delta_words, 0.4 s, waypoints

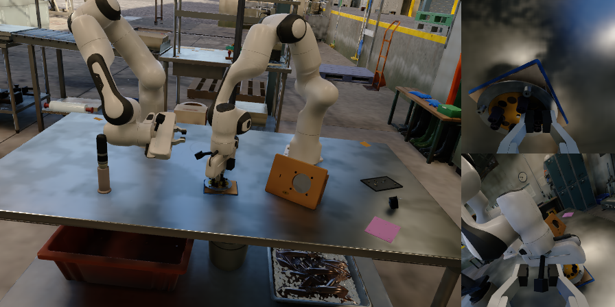R -134 504 1270, 100 -8 -5, 0 50 -87, 24. L 14 666 1280, 0 100 0, 39 0 92, 10. Camera 1460, 3 40 91, 100 -9 0

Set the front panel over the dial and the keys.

R right 0 L left 1 down 1 tipaway 0 open 15
